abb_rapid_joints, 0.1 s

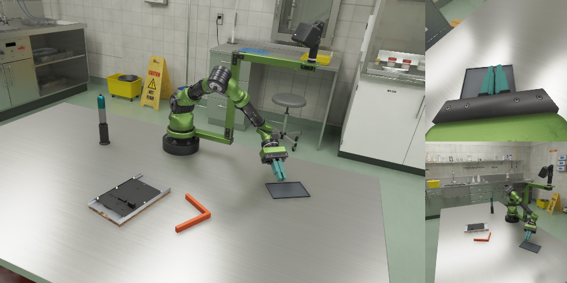R joints -52 52 49 116 -148 90 -70, 132 488 60, 67 53 -52, 62 -79 0, 6. Camera 1200 601 703, -84 -31 -44, -38 92 7
MoveAbsJ [-52.0,52.3,49.3,115.8,-147.5,89.9,-69.8], vmax, fine, tool0;
g_MoveTo 6.0;

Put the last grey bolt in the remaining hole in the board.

MoveAbsJ [-44.1,47.3,54.0,117.9,-137.7,87.0,-72.4], vmax, fine, tool0;
g_MoveTo 3.7;
